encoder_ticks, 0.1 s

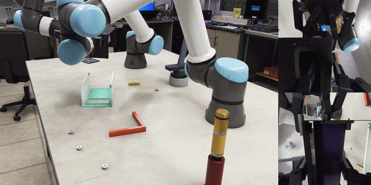R joints 16 39 59 27 46 103, 478 19 287, -85 47 -23, 20 -12 -97, 59. L joints -3 23 90 23 31 -93, 480 100 300, -48 -88 0, -4 2 100, 36. Camera 755 1112 471, -40 -84 -36, -91 42 1
2235,2495,2718,2359,2570,3224,59,2017,2315,3069,2309,2404,991,36

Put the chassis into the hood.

2234,2497,2716,2353,2570,3220,50,2021,2313,3072,2311,2399,992,36
